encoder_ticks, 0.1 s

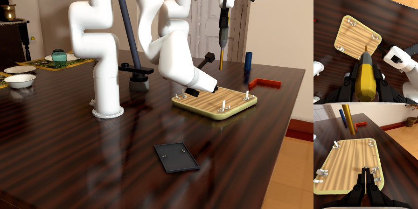R joints 118 -3 -123 151 84 60 -144, 435 -183 123, 23 86 -46, 95 -30 -7, 2. L joints 44 19 5 72 -2 90 62, 436 -87 356, 0 0 -100, 23 -97 0, 31. Camera 766 -1201 454, -45 82 -35, 88 48 0
3394,2019,644,3764,3005,2726,415,2,2553,2263,2103,2864,2026,3070,2757,31

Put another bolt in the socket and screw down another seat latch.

3466,1941,625,3765,3103,2740,294,0,2555,2267,2101,2855,2026,3073,2773,0
